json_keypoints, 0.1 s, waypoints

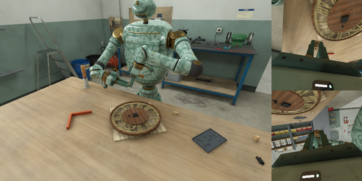R 432 45 175, -32 88 -34, -93 -36 -5, 25. L 421 72 177, 17 -31 -94, 94 35 5, 16. Base. Camera 1098 507 578, -75 -45 -49, -50 86 -1
{"right": {"points": [470.4, -60.8, 216.0, 452.6, 53.2, 176.1, 410.7, 36.9, 173.7]}, "left": {"points": [401.5, 108.6, 289.7, 438.2, 78.1, 178.1, 404.4, 65.5, 176.3]}, "base": [0.0, 0.0, 0.000]}

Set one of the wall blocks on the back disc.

{"right": {"points": [471.9, -67.8, 220.3, 454.2, 45.8, 179.3, 412.4, 29.4, 176.4]}, "left": {"points": [400.9, 109.3, 289.9, 430.2, 76.0, 178.0, 411.5, 69.0, 176.9]}, "base": [-0.1, -0.4, 0.000]}
